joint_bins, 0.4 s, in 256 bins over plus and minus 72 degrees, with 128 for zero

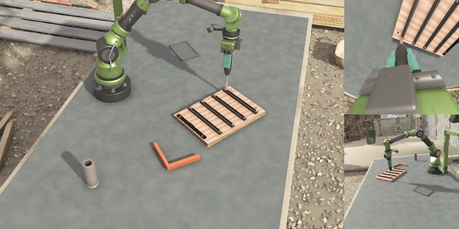R joints -31 37 -29 74 -8 88 -21, 486 111 168, -2 0 -100, -7 -100 0, 30. Camera 716 -1380 1203, -23 71 -66, 96 29 -2

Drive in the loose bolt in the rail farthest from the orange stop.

128 128 128 128 128 128 128 1
